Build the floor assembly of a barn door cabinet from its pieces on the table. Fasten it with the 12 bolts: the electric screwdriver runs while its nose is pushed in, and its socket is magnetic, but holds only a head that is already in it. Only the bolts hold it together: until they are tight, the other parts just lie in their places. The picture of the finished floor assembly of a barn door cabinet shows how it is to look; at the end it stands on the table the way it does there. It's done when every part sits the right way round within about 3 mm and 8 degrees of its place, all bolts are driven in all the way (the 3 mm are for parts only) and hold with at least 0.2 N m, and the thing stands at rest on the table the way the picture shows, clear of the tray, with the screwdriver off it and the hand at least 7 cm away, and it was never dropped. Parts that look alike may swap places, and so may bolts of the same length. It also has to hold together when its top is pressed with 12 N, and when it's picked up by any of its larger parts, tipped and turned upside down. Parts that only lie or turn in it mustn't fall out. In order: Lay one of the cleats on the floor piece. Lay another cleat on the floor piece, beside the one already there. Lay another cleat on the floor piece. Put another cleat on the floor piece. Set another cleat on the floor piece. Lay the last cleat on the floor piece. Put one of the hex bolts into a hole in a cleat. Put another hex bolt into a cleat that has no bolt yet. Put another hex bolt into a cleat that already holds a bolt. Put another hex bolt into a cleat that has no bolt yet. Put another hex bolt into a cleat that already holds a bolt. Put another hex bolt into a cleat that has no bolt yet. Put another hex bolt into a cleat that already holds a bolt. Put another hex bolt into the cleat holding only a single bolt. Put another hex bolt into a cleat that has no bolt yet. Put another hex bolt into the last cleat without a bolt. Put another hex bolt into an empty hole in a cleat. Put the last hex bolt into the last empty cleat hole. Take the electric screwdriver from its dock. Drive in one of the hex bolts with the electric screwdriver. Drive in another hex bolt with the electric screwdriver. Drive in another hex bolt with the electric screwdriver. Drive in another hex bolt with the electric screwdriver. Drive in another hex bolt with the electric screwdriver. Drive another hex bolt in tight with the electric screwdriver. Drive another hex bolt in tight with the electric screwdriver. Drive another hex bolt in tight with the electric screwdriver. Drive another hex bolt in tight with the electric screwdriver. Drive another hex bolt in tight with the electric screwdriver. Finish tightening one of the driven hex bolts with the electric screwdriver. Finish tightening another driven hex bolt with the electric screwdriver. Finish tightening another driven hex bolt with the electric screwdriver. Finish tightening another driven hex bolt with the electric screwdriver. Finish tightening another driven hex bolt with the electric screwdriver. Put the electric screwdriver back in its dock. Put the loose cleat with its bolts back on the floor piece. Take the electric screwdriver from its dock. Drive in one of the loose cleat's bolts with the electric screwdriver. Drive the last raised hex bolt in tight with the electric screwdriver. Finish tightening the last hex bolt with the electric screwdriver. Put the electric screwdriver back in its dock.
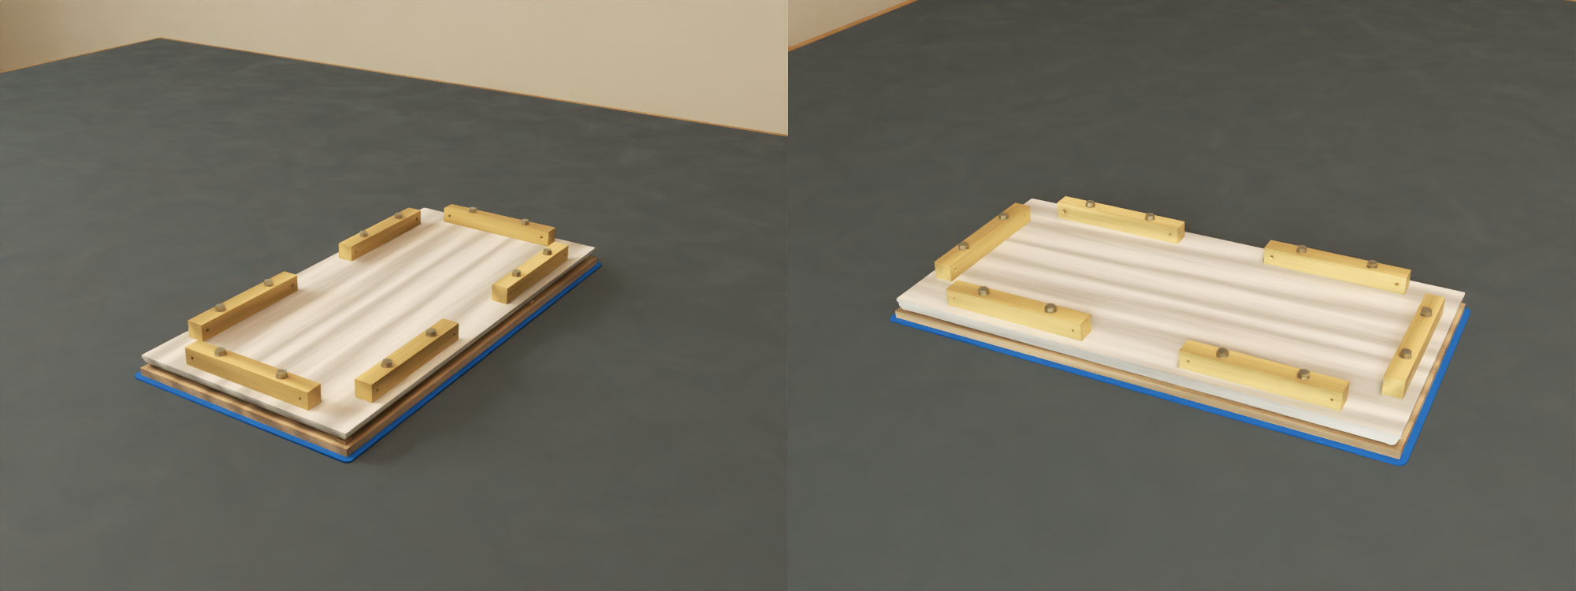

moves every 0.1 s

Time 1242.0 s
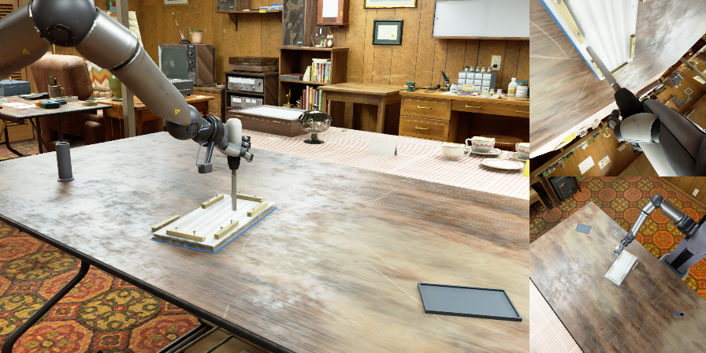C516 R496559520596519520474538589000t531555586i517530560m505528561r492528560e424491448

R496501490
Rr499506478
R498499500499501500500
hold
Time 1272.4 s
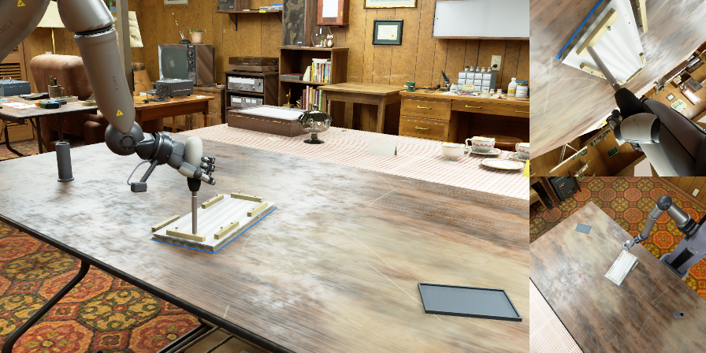C516 R477565497597521485506539592000t531555585i517530559m505528561r492528559e416474468

hold
hold
hold
hold
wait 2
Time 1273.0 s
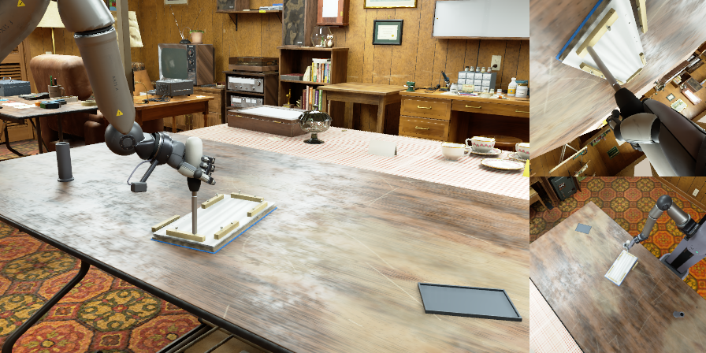C516 R477565497597521485506539592000t531555585i517530559m505528561r492528559e416474468

hold
hold
hold
hold
Ri500508487
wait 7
R499499500m500508481
R500496500
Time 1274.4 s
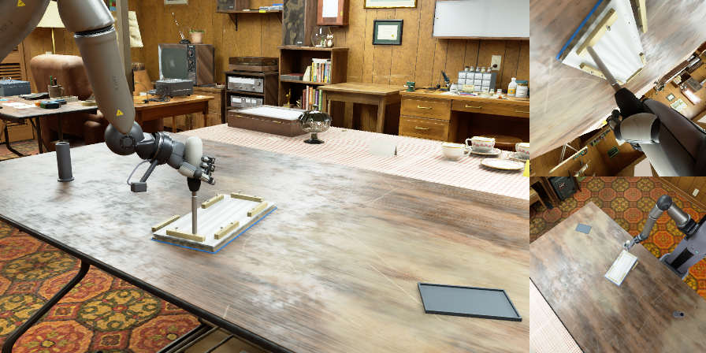C516 R477565497597521485506539592000t531555585i516530560m505528561r492528559e416474468

R501491501
R506488503
R514484507
R522485510
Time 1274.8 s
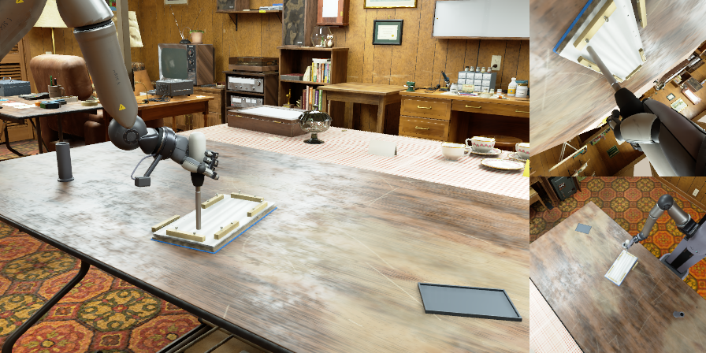C516 R480562498597520485507539592000t531555585i516530560m505528561r492528559e415472469

R529488513
R530493513e506507502
R526495512
R517498509
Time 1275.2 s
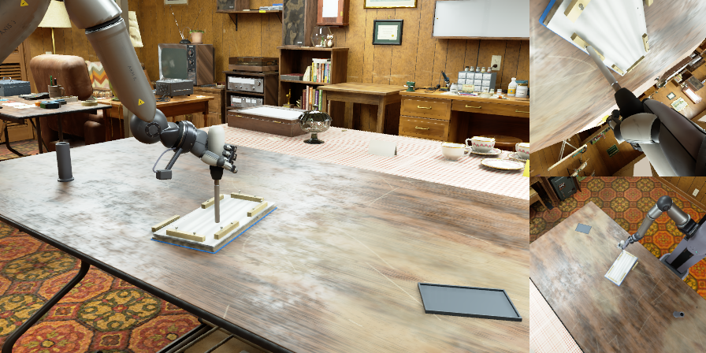C516 R489560502597520484507539592000t531555585i516530560m505528561r492528559e416473470

hold
R502498502501500500500
hold
hold
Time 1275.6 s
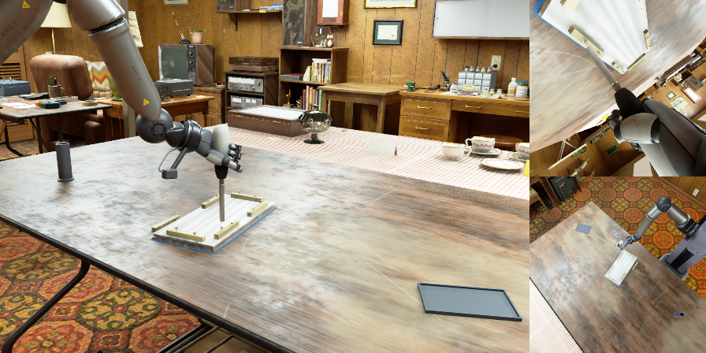C516 R491560503597519485507539592000t531555585i516530560m505528561r492528559e417474470

R499499500
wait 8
R498498500500500501500
hold
hold
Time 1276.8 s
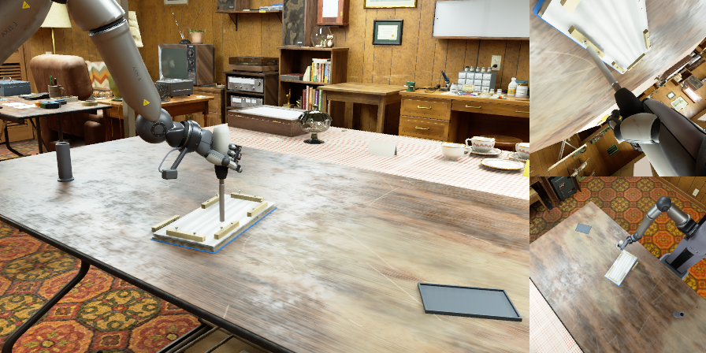C516 R491560503597520485507538592000t531555585i516530560m505528561r492528559e417474470

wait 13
Rt497506497
hold
hold
R499501501
R499504501499500500500
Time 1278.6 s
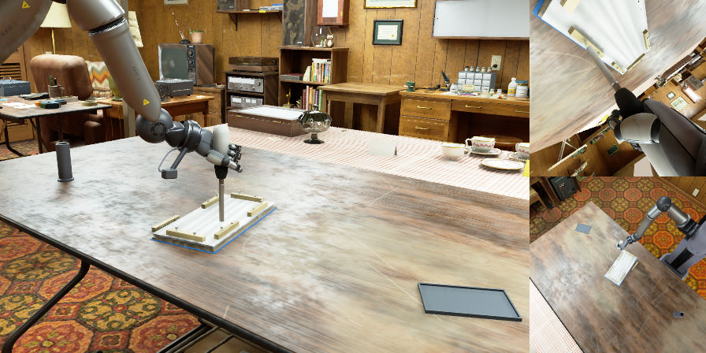C516 R491560503597520485507538592000t531555586i516530560m505528561r492528559e417474470

R499505501
R498505501
R498503501
R498502500
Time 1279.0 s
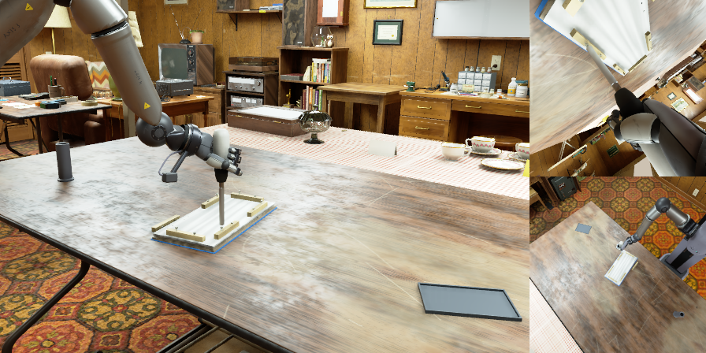C516 R491562503597520484507539592000t531555586i516530560m505528561r492528559e418475471

R498501500
Rt498505497i501508486
hold
R499499500
hold
R499499500
hold
Ri500508486
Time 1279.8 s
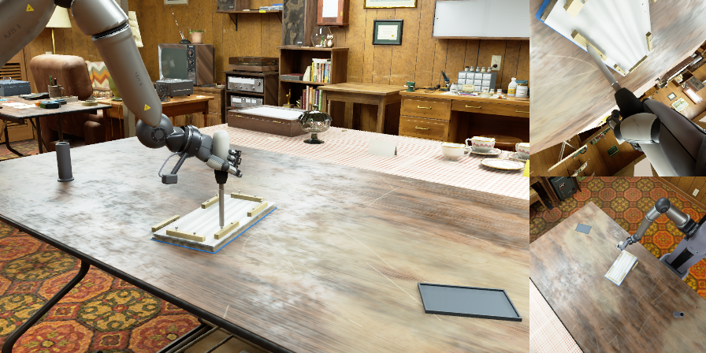C516 R491563503597520484507539592000t531555586i517530560m505528561r492528559e418476471

R499498500500500500500
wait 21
R499499500
R499500500
hold
R498501500
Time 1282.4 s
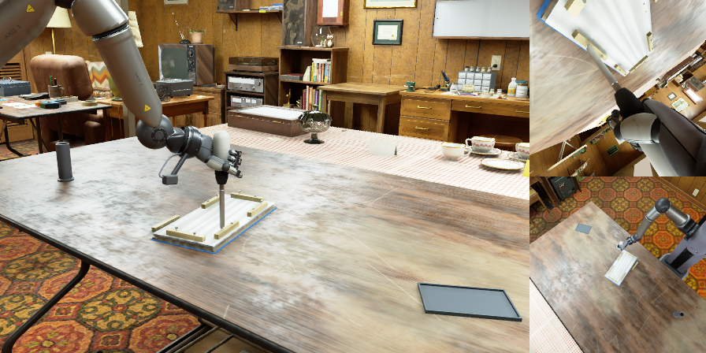C516 R491563503597519484507539592000t531555586i517530560m505528561r492528559e418476471

R499502500
R499503500
R500504500
R500505500
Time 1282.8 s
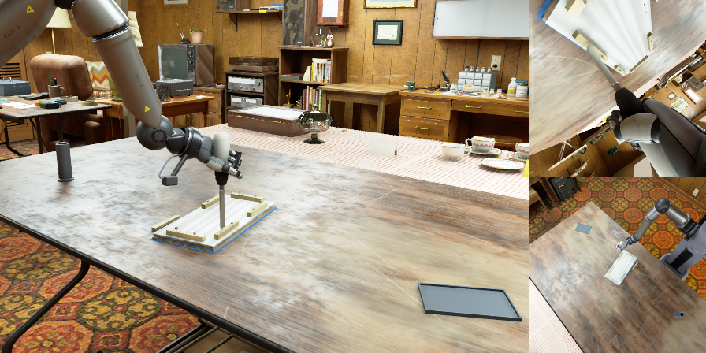C516 R491563503597520484507539592000t531555586i517530560m504528561r492528559e419477471

R501506500
R500506500
Rm501508481
hold
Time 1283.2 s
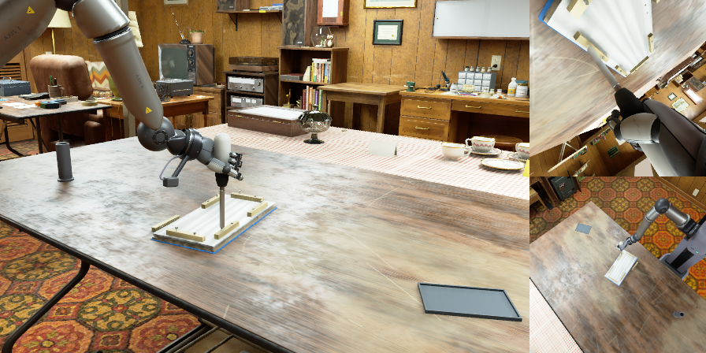C516 R491564502597520485506539592000t531555586i516530559m505528561r492528559e419477471

hold
hold
hold
hold
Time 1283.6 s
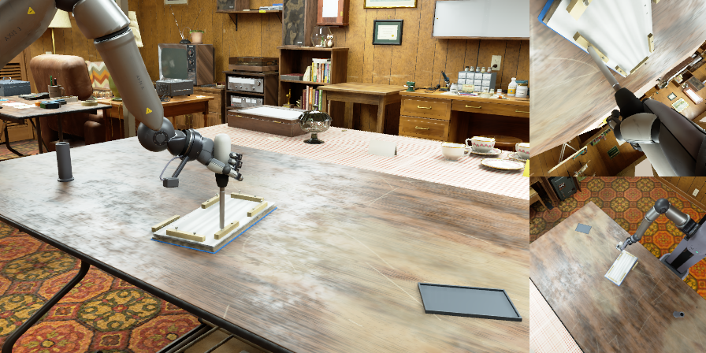C516 R491564503597521485506539592000t531555586i516530560m505528561r492528559e419477471

hold
hold
hold
hold
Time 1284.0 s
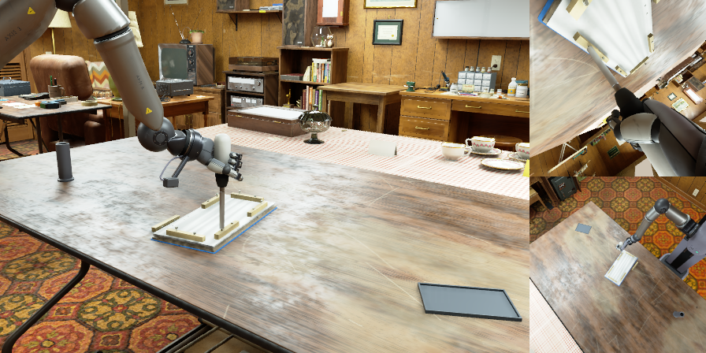C516 R491564503597520485506539592000t531555586i516530560m505528561r492528559e419477471

Rt497505496
Rm500508482
hold
R500503500
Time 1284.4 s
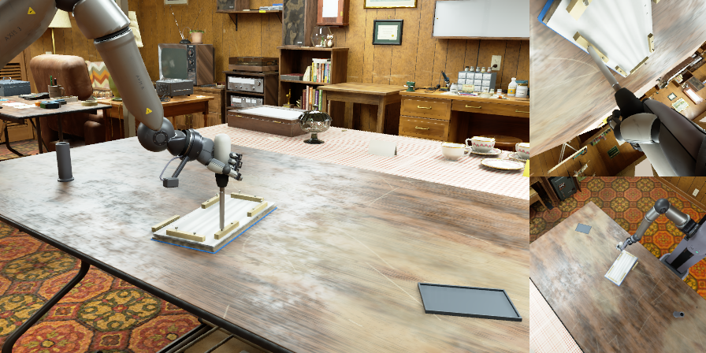C516 R491565503597520485506539592000t531555584i516530560m505528561r492528559e419478471

R499504499t498504498
hold
R499504500
hold
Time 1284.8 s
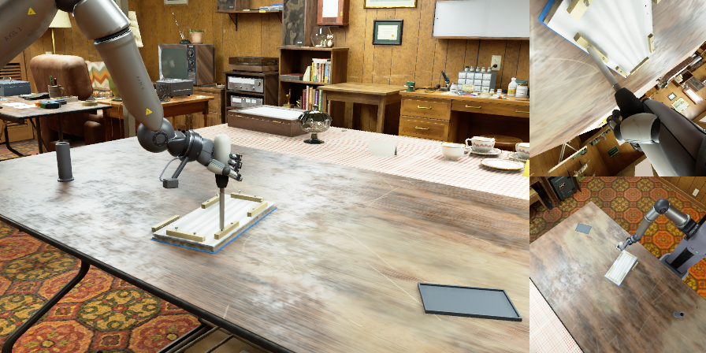C516 R491565502597520485506539592000t531555585i516530560m505528561r492528559e419478471

hold
hold
hold
Rt498504498
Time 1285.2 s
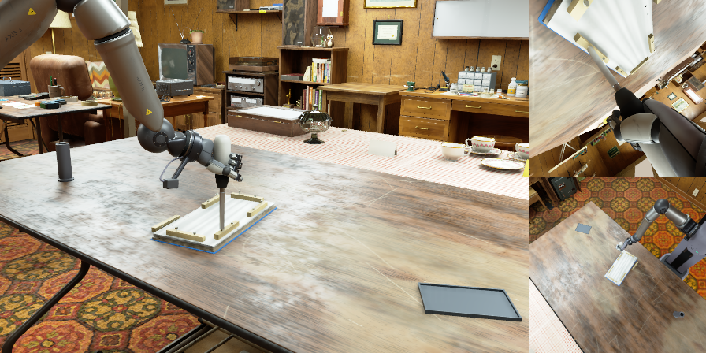C516 R491565503597520485506539592000t531555585i516530560m505528561r492528559e419478471

hold
hold
hold
R499503500
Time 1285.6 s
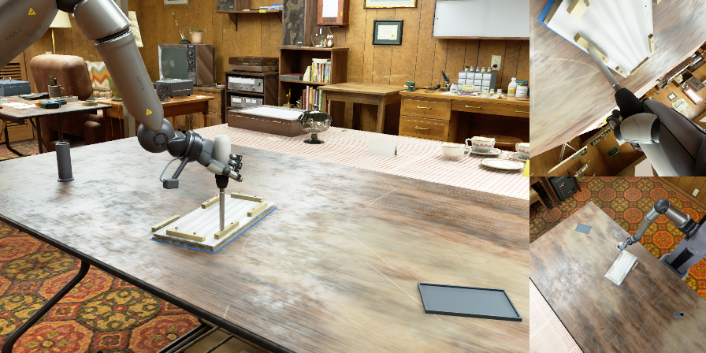C516 R491565503597520485506539592000t531555585i516530560m505528561r492528559e419478471

hold
hold
R499503500
hold
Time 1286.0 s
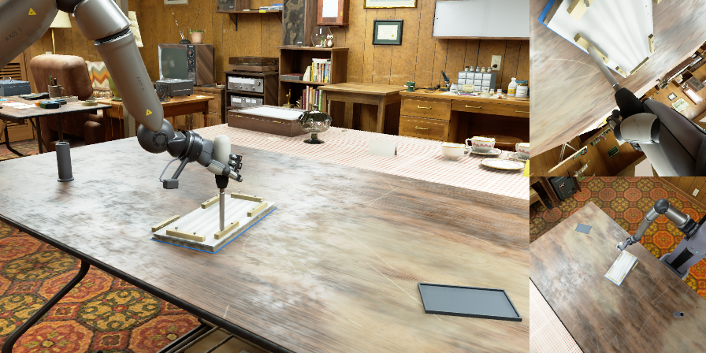C516 R491565503597520485506539592000t531555585i516530560m505528561r492528559e420478472

R499503500
Rm500508481
R499503500
hold
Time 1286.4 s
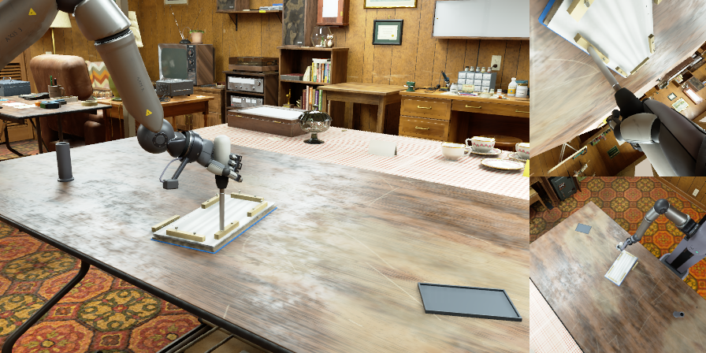C516 R491565503597520485506539592000t531555585i516530559m505528561r492528559e420478472

R499503500
hold
hold
hold
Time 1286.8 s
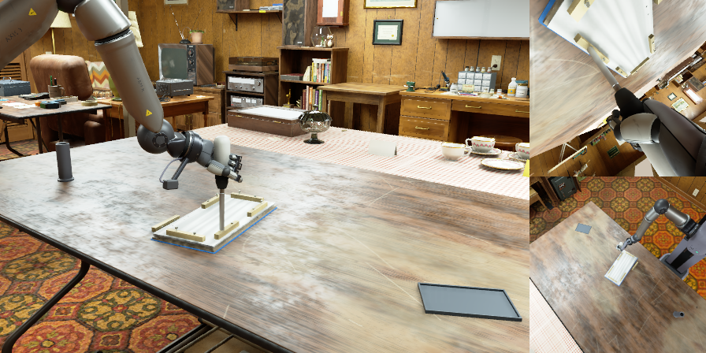C516 R491565503597520485506539592000t531555585i516530560m505528561r492528559e420478472

R500503500
hold
Rt497505498
hold
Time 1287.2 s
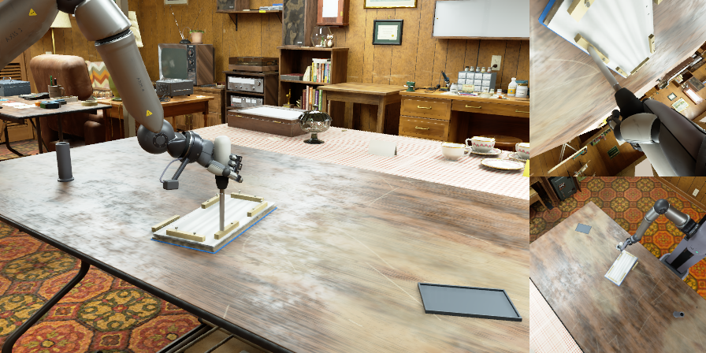C516 R491566503597520485506539592000t531555585i516530559m505528561r492528559e420478472

hold
hold
hold
hold
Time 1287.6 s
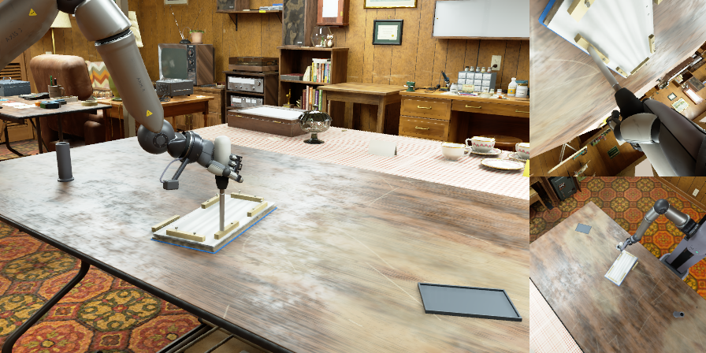C516 R491566503597520485506539592000t531554586i516530560m505528561r492528559e420478472

R499503500
hold
hold
hold
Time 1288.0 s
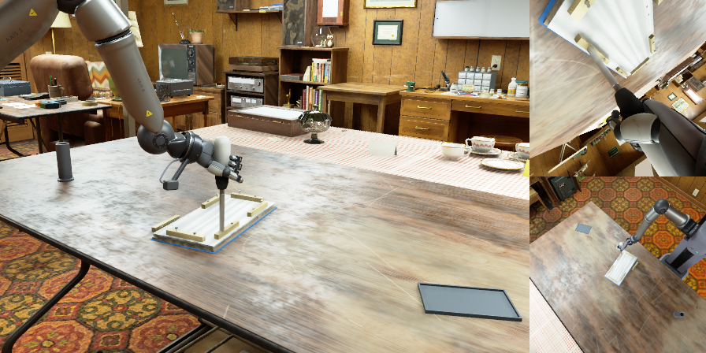C516 R491566503597520485506539592000t531554586i516530560m505528561r492528559e420478472

R499503500t498506496
hold
R500503500
hold
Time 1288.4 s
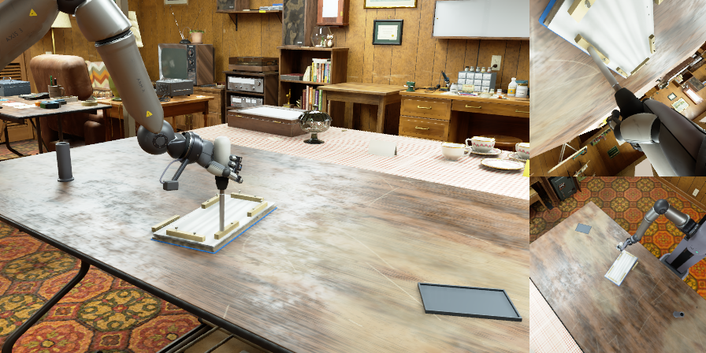C516 R491566503597520485506539592000t531555585i516530559m505528561r492528559e420479472

R500503500
hold
R499503499
hold
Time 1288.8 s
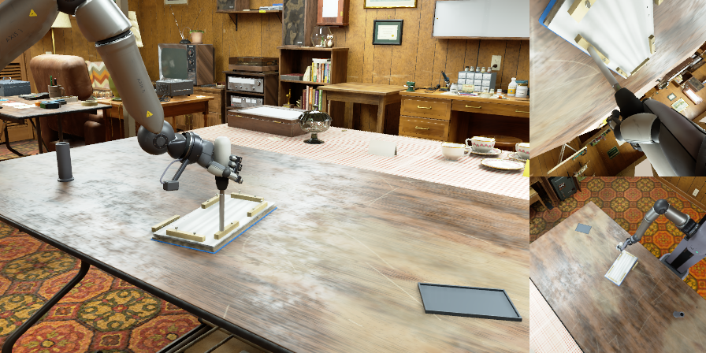C516 R491566503597521485506539592000t531555585i516530560m504528561r492528559e420479472

hold
R499504500
hold
hold
hold
hold
Rr501507478
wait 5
Ri501508486
hold
Rm501508482
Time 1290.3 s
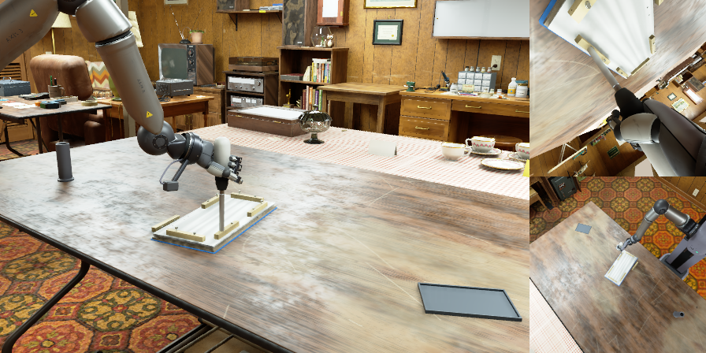C516 R491566503597520485506539592000t531555585i517530559m505528561r492528559e420479472

hold
hold
hold
hold
hold
Rr500506478
Rm500508482
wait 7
R500502500
R500500500t498506496
R500496500
R499492500
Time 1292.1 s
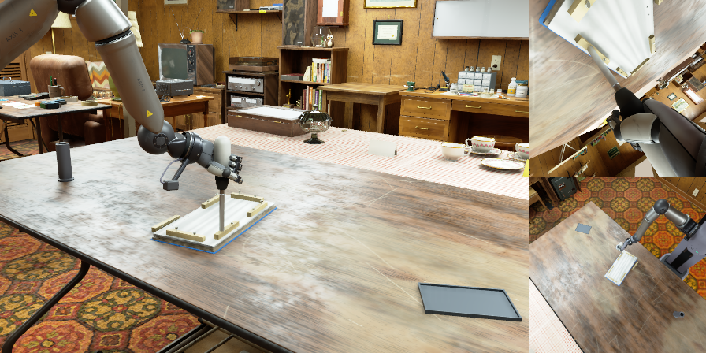C516 R491566503597521485506539592000t531555585i517530559m505528561r492528559e420478472

R496488501500497499500e495494491
R492485502500493499500
R481483504500487499500
R469487504500482499500
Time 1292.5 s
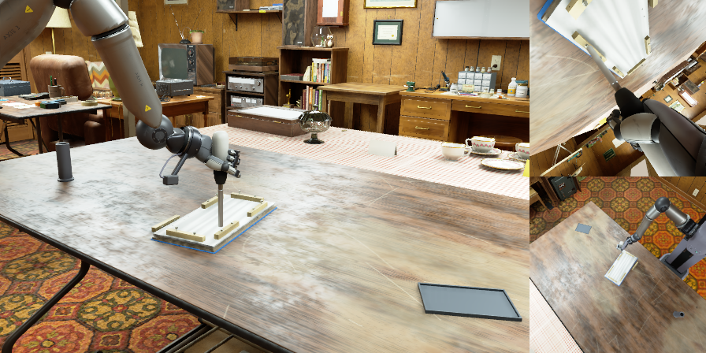C516 R489562503598520490501540592000t531555585i517530559m505528561r492528559e418476468

R459491506500478500500i500508487e489487483
R452494507500477500500e487485496
R450495507500476500500e486485510
R452497506500476500500e487487519
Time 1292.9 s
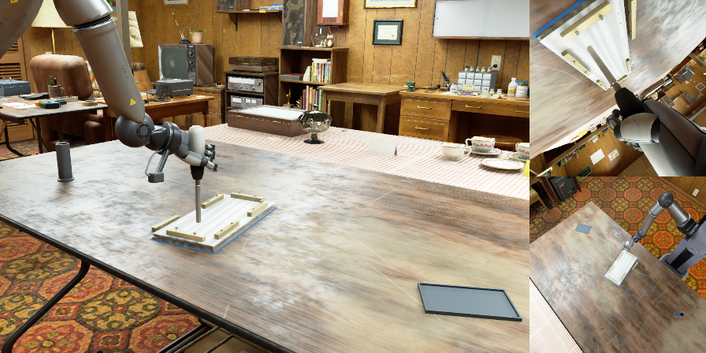C516 R476560506597519513480540590000t531555585i517530560m505528561r492528559e414471465

R462498505500479501500m499508481e491492521
R473500504500483501500e495496519
R484501503500489501500
hold
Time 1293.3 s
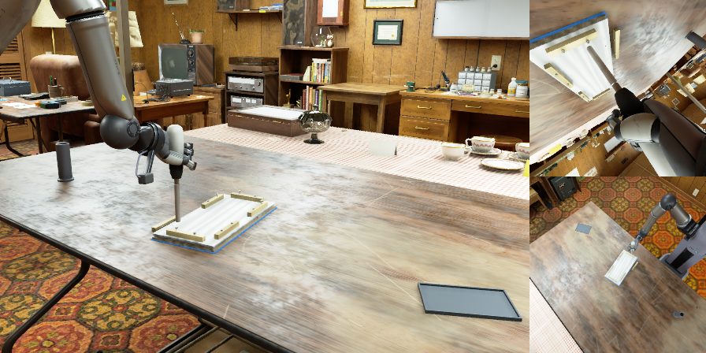C516 R467560508593519531464539584000t531555585i517530560m504528561r492528559e412469471

Rr500506478
Rm500508482
hold
hold
hold
hold
Rm501508482
hold
hold
Rt497506497
Ri500508486
hold
hold
hold
hold
hold
hold
Rm500508481
Rt497505497
hold
hold
hold
hold
hold
Rt498505497
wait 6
R498500501
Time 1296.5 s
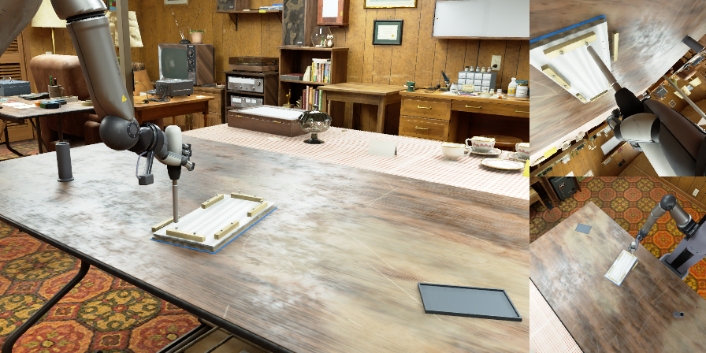C516 R466560508592519534461539583000t531555585i516530560m505528561r492528559e412469472

R498503502
R498504502
R499504502
R499503501
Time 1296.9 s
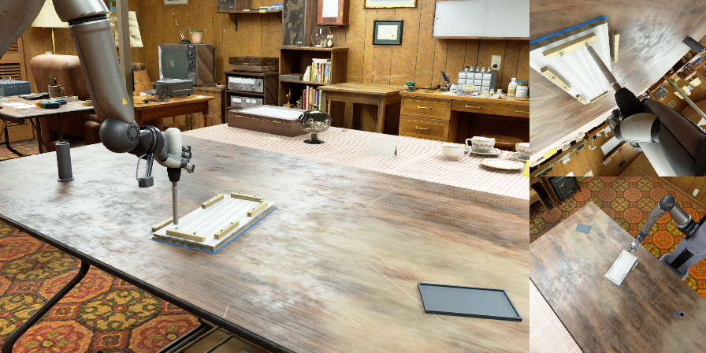C516 R466562509592519534461539583000t531555585i516530560m505528561r492528559e413470472

R499502501
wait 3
Rm499508482
Rt497504498
hold
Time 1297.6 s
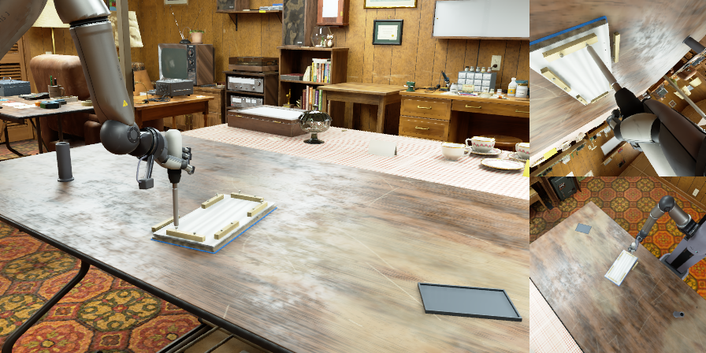C516 R466562509592519534461539583000t531555586i516530560m504528561r492528559e413471472

hold
Rm500508482
hold
hold
hold
Rm501508482
hold
Rt498505497
R499498500
R499498499i501508486
hold
hold
R499499500
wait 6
Rm500508482
hold
Ri500508486
hold
hold
hold
hold
R499500500
hold
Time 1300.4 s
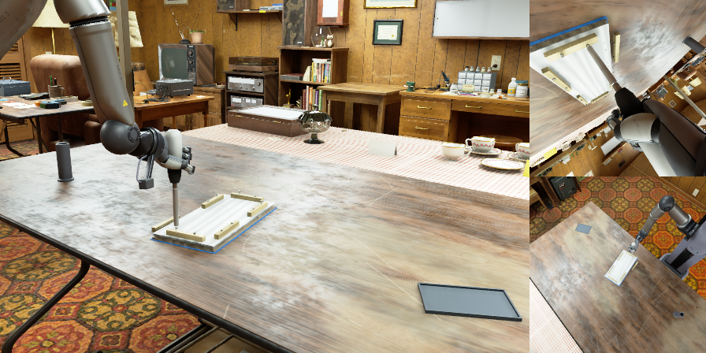C516 R466562509592519534461539583000t531555585i517530559m505528561r492528559e413471472

R498501500
R499501501
R499502501
R499503501
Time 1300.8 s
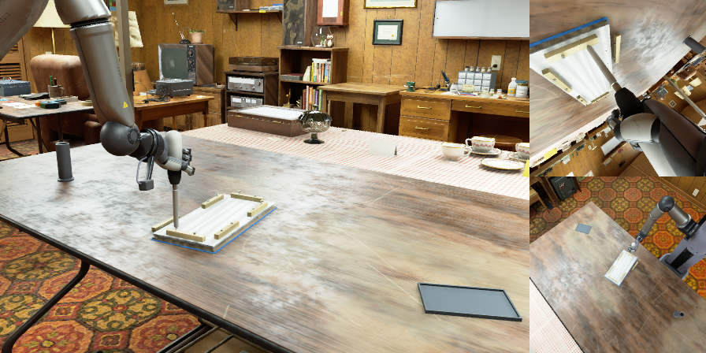C516 R466563509592519534461539583000t531555585i517530559m505528561r492528559e414471472

R499503501
R500504501
R501504501
R501504501
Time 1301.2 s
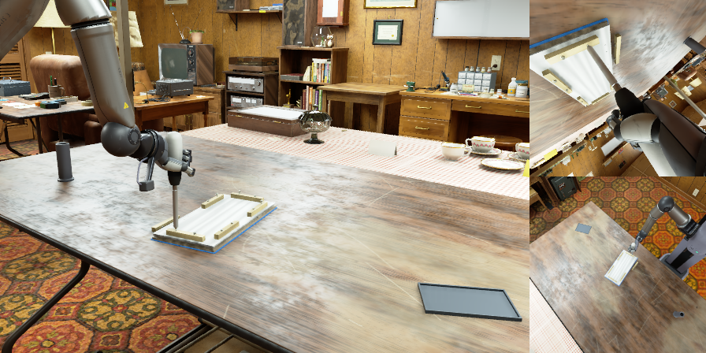C516 R466564509592520534460539583000t531555585i516530559m505528561r492528559e414472472

R500503501500500500500
hold
R499502500
hold
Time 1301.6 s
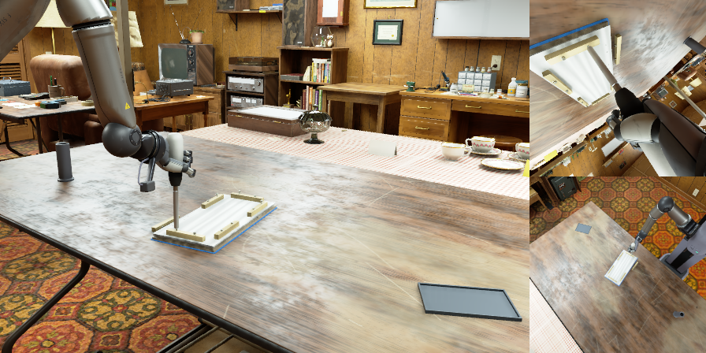C516 R466564509592520534460539583000t531555585i516530559m505528561r492528559e414472472

hold
hold
hold
Rt498506497
